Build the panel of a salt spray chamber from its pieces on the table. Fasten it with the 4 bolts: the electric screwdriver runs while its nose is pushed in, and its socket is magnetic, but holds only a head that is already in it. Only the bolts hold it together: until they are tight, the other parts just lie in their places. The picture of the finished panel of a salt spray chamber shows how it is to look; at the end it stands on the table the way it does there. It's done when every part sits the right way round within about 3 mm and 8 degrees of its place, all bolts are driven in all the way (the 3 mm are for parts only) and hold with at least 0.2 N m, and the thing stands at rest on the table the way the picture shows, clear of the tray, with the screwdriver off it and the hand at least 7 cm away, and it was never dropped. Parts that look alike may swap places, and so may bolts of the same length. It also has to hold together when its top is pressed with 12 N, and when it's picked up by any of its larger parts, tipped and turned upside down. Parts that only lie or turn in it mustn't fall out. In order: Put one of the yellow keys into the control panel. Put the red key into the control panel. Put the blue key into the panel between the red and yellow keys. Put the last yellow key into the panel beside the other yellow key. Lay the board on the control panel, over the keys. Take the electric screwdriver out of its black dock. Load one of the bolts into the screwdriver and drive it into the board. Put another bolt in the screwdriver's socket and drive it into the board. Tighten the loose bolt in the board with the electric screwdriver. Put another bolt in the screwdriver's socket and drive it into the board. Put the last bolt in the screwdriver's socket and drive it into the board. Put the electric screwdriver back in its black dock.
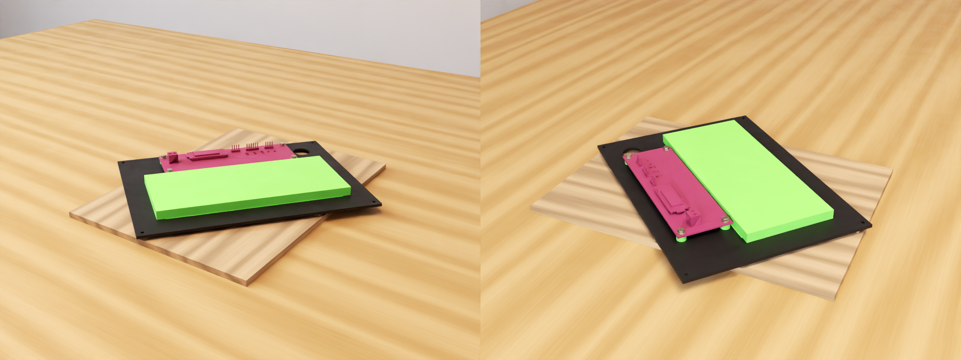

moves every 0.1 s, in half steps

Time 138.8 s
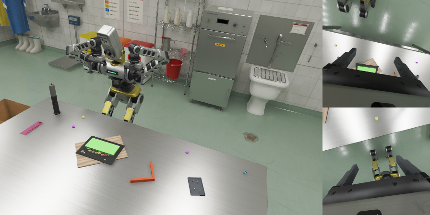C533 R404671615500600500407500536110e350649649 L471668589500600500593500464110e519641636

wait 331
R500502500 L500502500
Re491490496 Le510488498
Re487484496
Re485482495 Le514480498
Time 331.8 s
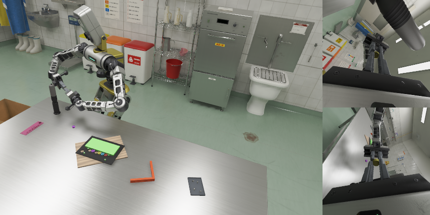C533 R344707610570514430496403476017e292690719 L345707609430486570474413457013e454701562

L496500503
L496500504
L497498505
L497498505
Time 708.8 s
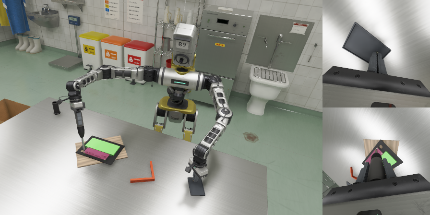C533 R403703505517592463447540575037e422659592 L573745453501600501454500589002e610675512

R521446499504500502500 L481442515511516519500
R546438498504500502500 L455440536517528533500
R569438501505500503500 L431444557522538545500
R588444504507500504500 L420458570522544554500
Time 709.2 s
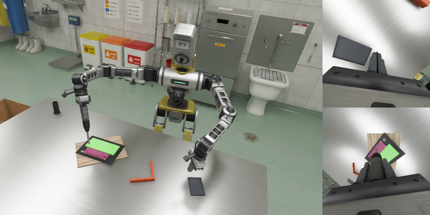C533 R414691505515593467447535577037e422656591 L562733462477596517478478595002e615673512

R597454502509500504500 L418472575520546559500
R603464500510500503500 L418484575517544564500
R605470497510500503500 L416486570512540569500
R606478499512500504500e507482468 L415490567507536571500
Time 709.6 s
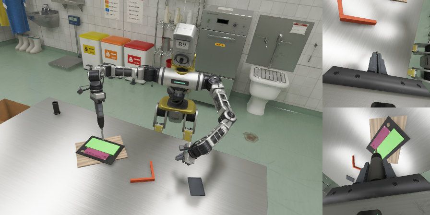C533 R436684505511596474446528579037e423654588 L544729477445574538522468592002e617681514

R610484499512498504500 L416492570504532572500
R608490498512498504500 L415494571502528572500
R607494496511500505500 L417494572500524572500
R606490493509500504500e526478439 L423494564498516562500
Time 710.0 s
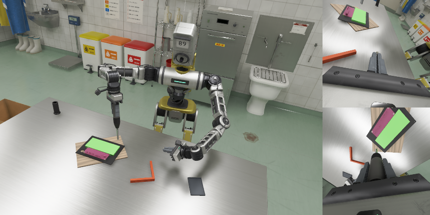C533 R459683504507598483444518581037e426651578 L526728493424538552552487585002e612694520

R606492495512500504500 L436496555498510548500
R601494495512500504500 L455494540497506532500
R600498492509500504500 L474494525498504517500
R603498491509500504500e549478433 L490498511499502506500
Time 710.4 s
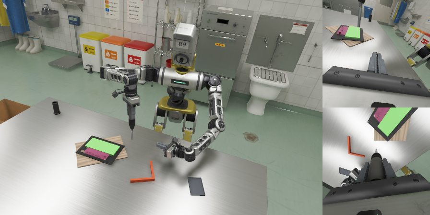C533 R481682503504599491444510582037e433646564 L518727500420523555557499582002e608703524

R605498492509500504500
R603496496510500503500
R601496499508500502500
R593496497507500504500
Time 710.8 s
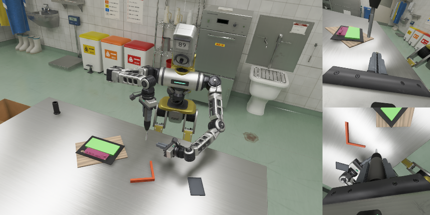C533 R502682502501600498444503583037e446643550 L518727500420523555557500582002e608703524

R581496496505500503500
R557494497
R534494499
R515494501
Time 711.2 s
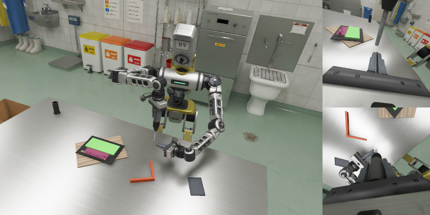C533 R513682501500600499444501583037e456641543 L518727500420523555557500582002e608703524

hold
hold
R500498500502500501500
hold
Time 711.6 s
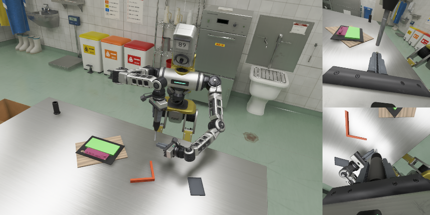C533 R513681501500600500444500583037e456641542 L518727500420523555557500582002e608703524

hold
hold
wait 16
L496498504
L490496506
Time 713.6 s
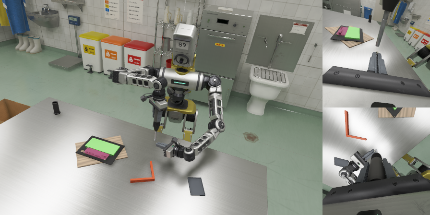C533 R513682501500600500444500583037e456641542 L517727501420523555557500582002e608703524

L486496506
L486494506
L488492505
L494490504
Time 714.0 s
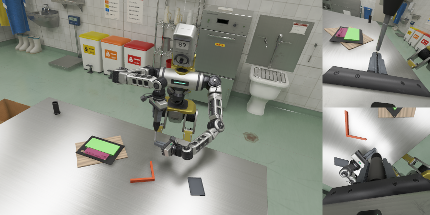C533 R513682501500600500444500583037e456641542 L514725502420523555557500582002e607703524

L497490501
L500490500
L500490500
L500490500
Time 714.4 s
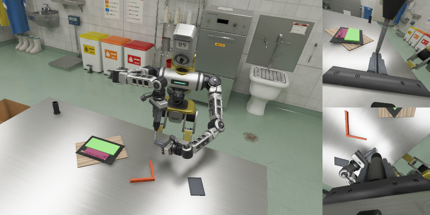C533 R513681501500600500444500583037e456641542 L514724502420523555557499582002e608703523

L498490499
L500488500501500503500
L499488502504500509500
L498490504509500513500
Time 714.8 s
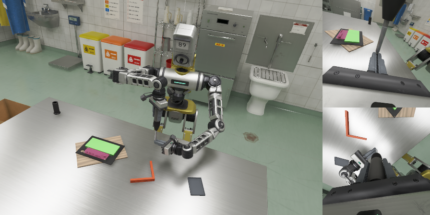C533 R514681501500600500444500583037e456640542 L514723502419520556557500582001e608703524

L496492503512500517500
L497494501512500520500
L497494501514500521500
L497496501512498520500
